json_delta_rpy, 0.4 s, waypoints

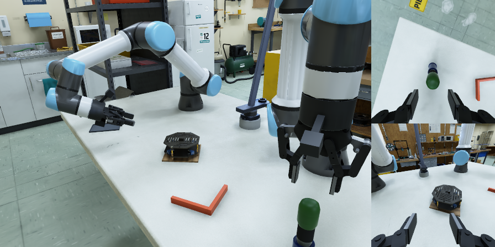R 567 -102 913, -86 30 -41, 35 94 -5, 61. L 523 644 1021, 0 -1 -100, 36 -93 1, 55. Camera 917 860 1295, -50 -78 -38, -83 55 -5

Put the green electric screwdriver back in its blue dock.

{"done": true}
